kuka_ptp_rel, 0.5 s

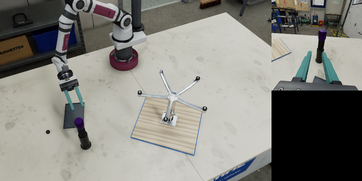R joints 74 46 110 74 79 4, 333 -361 151, 95 1 -33, 0 -100 -3, 32. Camera 1041 -421 1014, -59 28 -75, 43 90 0

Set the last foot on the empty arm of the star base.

PTP_REL {A1 4.02, A2 11.23, A3 -13.73, A4 7.34, A5 -7.47, A6 4.46}
